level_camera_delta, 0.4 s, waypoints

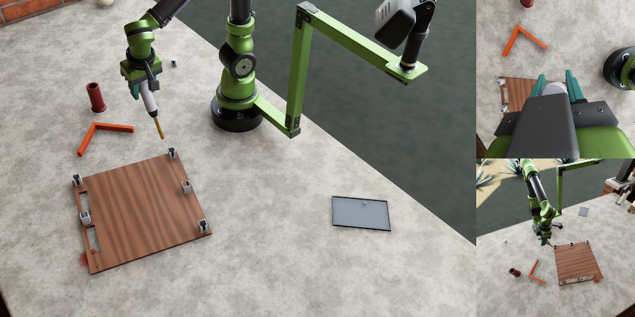R -262 766 955, -16 95 25, 79 -3 61, 39. Camera 970, 0 74 68, 100 0 0

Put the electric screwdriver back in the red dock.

R384445599515511512461
